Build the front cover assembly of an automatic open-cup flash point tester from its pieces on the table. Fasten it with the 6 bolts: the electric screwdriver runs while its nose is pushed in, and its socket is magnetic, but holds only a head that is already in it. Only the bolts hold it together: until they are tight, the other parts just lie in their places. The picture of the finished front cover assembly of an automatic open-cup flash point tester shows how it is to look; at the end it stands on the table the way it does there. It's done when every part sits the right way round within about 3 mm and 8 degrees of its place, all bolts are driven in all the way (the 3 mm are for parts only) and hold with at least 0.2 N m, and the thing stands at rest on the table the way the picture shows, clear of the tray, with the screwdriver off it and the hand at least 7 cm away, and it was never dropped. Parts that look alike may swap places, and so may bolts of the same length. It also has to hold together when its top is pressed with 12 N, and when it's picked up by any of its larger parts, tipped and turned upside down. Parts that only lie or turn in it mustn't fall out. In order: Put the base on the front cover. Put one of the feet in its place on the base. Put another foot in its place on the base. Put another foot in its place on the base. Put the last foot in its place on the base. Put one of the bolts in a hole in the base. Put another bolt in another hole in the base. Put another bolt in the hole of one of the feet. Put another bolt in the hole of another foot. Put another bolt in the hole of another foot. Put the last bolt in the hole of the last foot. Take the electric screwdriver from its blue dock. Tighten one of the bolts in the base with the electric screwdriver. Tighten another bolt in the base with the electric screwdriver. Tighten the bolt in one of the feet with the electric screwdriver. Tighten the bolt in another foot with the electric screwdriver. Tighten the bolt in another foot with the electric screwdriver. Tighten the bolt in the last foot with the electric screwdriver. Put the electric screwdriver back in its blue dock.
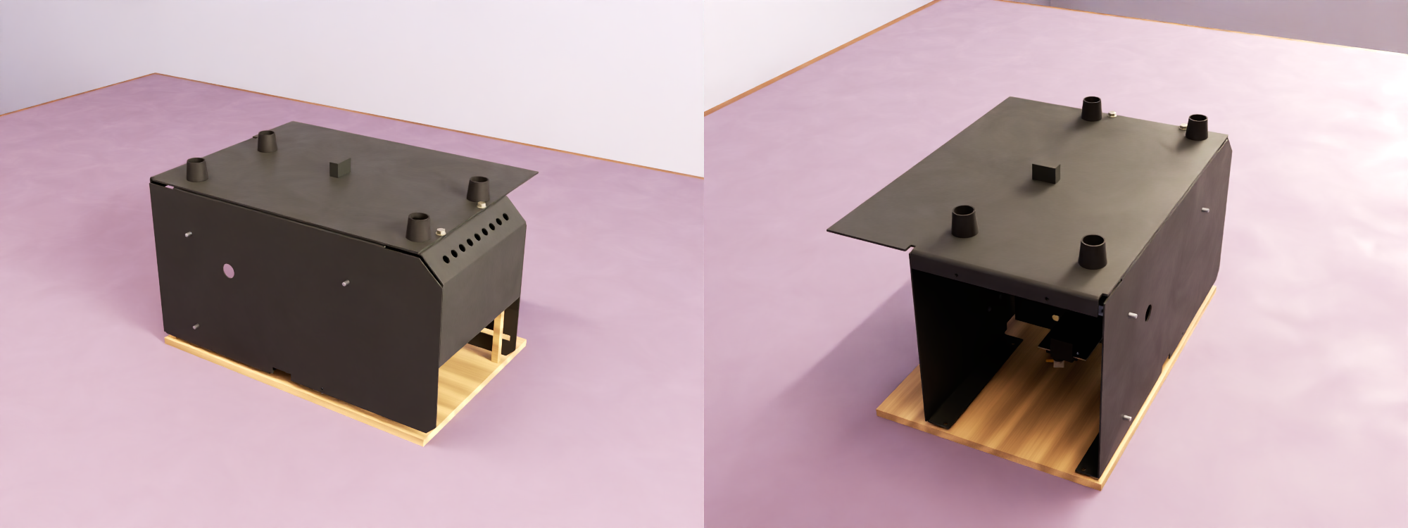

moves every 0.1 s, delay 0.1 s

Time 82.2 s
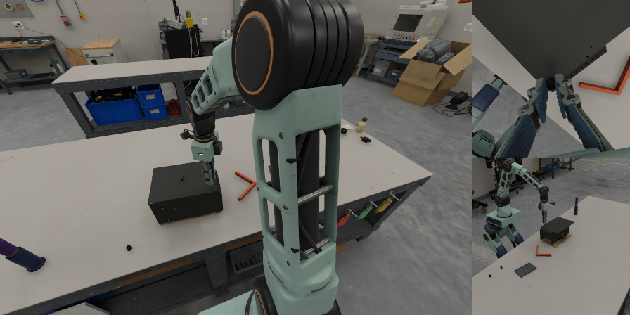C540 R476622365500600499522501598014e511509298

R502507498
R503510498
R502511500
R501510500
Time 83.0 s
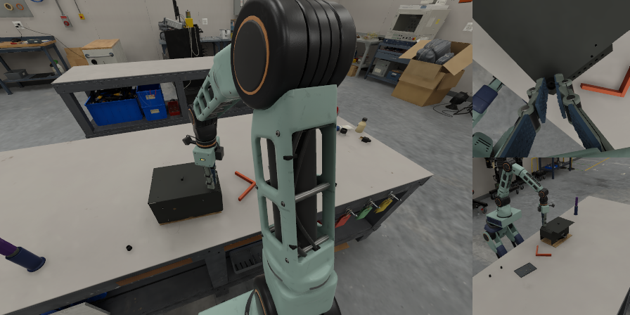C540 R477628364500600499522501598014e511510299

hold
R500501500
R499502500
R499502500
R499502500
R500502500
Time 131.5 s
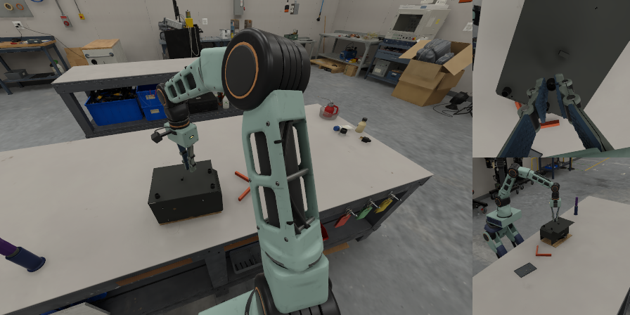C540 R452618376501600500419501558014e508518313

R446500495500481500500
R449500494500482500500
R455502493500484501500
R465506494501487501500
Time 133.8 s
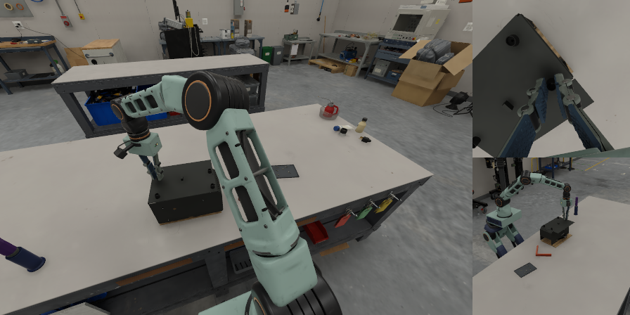C540 R421627374501600500402501522014e490533325

R500501499
hold
hold
hold
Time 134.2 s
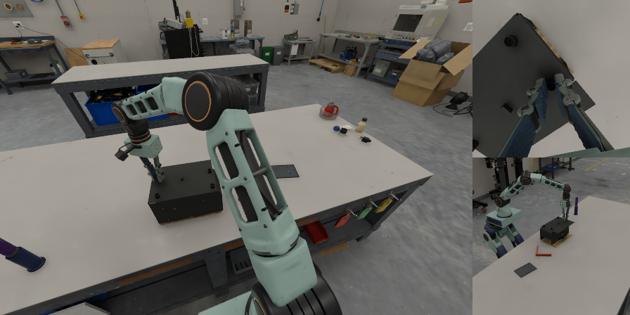C540 R421628373501600500402501522014e490533325

hold
R500501500
R500502500
R501502500
R501502500
R500500500
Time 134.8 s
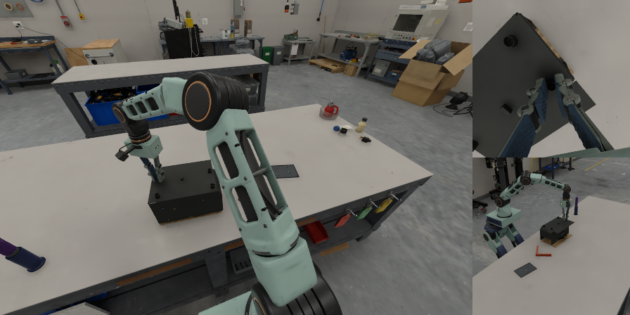C540 R421628373500600500402500522014e490533325

hold
hold
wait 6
R501499500
R502498500
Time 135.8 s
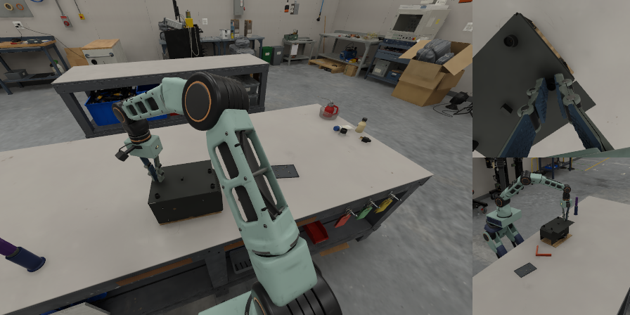C540 R421628373501600500402501522014e490533325

R501498500
hold
hold
hold
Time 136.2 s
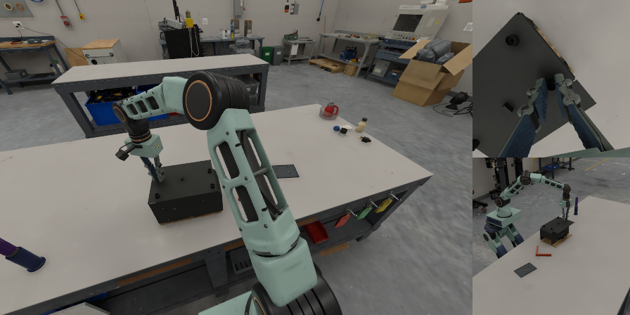C540 R421628373501600500402501522014e490532325

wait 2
R500501500
R500502500
hold
R500501501
R500502501
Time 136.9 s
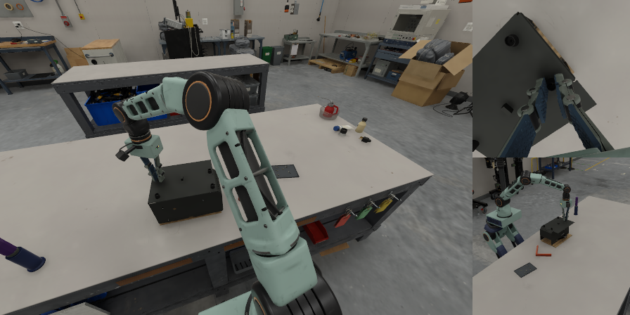C540 R421628374501600500402501522014e490533325

hold
R500500500
hold
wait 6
R500500500500500500514
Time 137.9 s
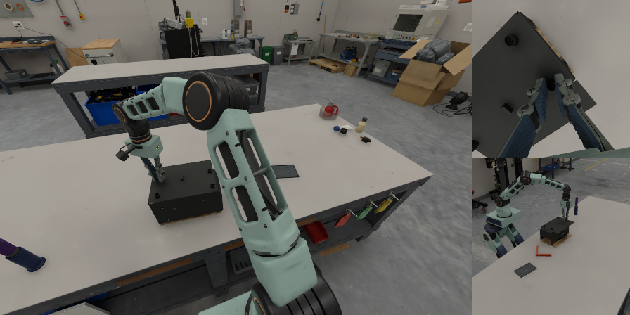C540 R421628374501600500402501522014e490533325

R500500501500500500510
R500499501
hold
hold
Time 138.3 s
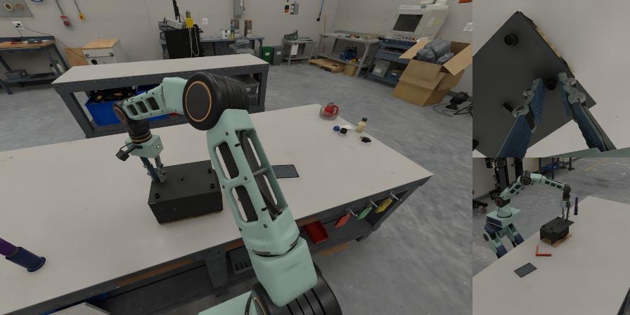C540 R421628374501600500402501522025e490533325

hold
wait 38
R500497500
R501490500
R508485502500503500500
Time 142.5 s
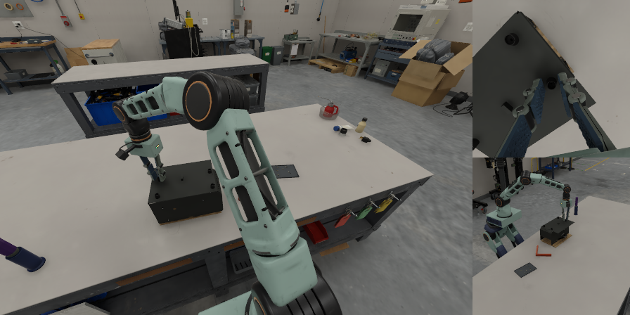C540 R422627374501600500402501522025e490533325

R521485507500509500500
R535489513500515500500
R546494517500520500500
R552498519500522500500
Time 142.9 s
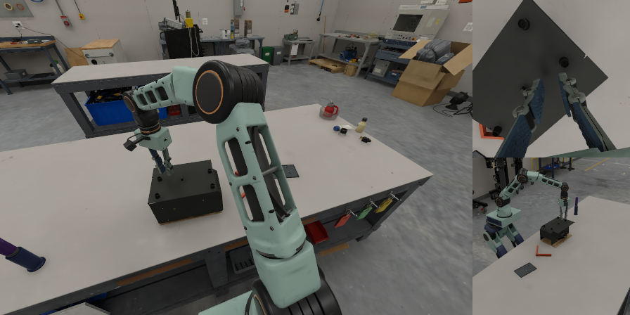C540 R433622378500600500407500538025e496528323

R551500519499522500500
R551500521499523500503
R549501521500522500500
R550501520500522499495
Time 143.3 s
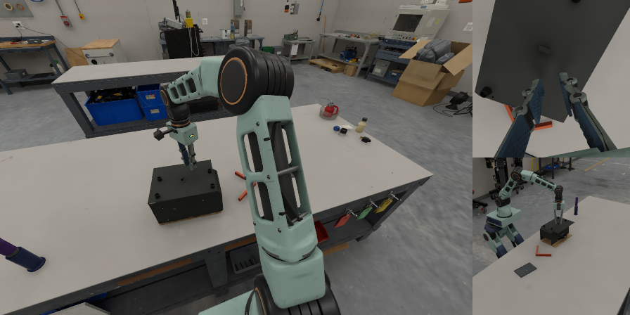C540 R455622386500600499425500566028e506523320

R552499520500522499500
R552499518500522500500
R552500517500522500500
R550502517500522499500
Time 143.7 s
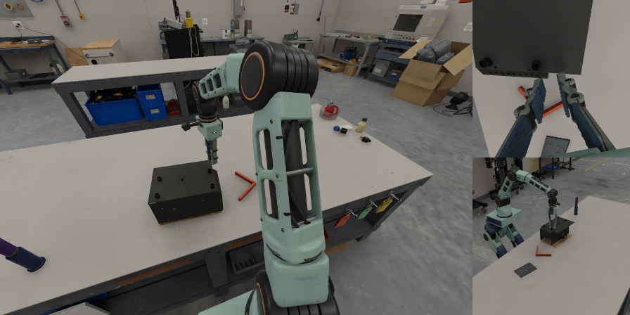C540 R478621394499600499452500588022e514521320

R548508518500522499500
R549513519500522500500
R549517519500520500500
R551520519500520499500
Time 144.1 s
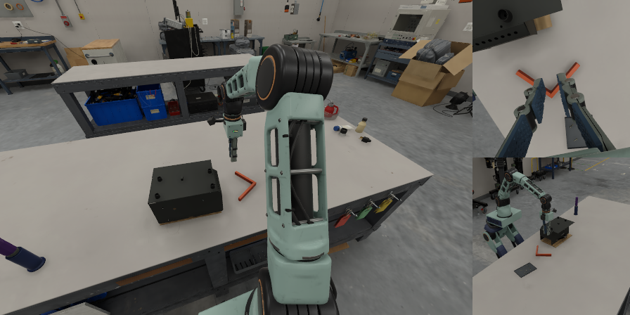C540 R500625401499600499483501598022e520522322

R550522519500521499500
R548523518500521500500
R548523518501521500500
R548522518501520500500
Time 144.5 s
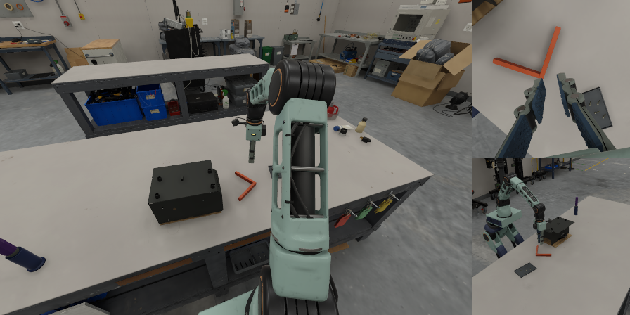C540 R524636410499600499518501598022e528530330

R547521517500520500500
R548522517500520499500
R548523517501520499500
R547521517501521499500
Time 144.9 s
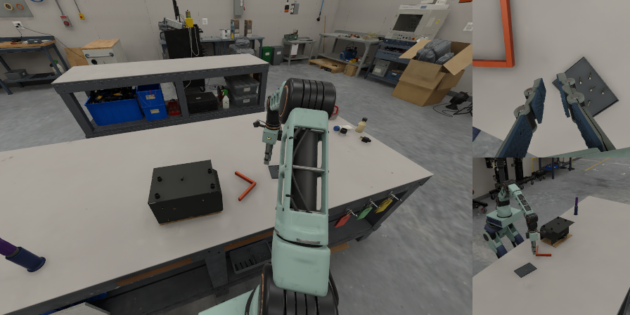C540 R542645416499600499543502590022e534538336

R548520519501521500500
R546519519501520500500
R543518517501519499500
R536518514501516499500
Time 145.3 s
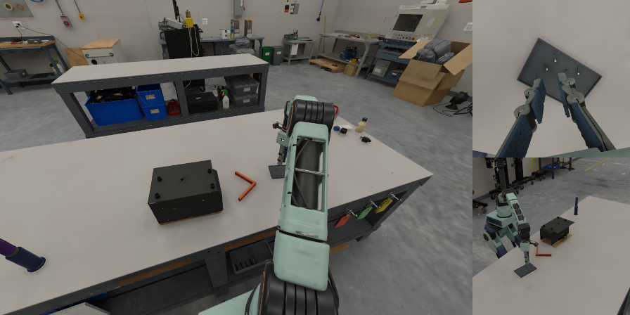C540 R563653423499600499569501573022e542552343

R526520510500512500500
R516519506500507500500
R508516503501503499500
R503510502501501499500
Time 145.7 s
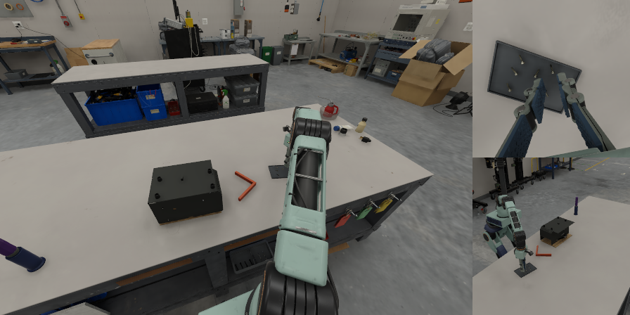C540 R573661427499600499579502561022e547566347

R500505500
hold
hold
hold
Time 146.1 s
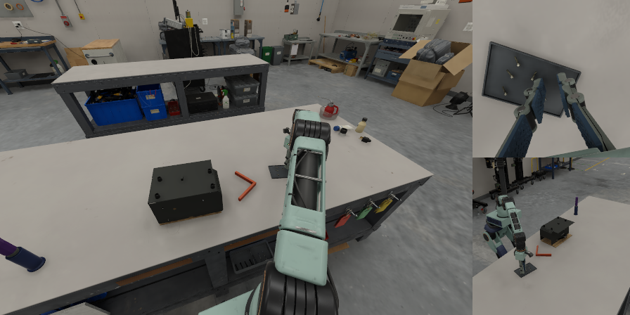C540 R573663427499600499579501561022e547567348

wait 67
R500497500
R499492500
R501488500500498500500
R507487499500493500500
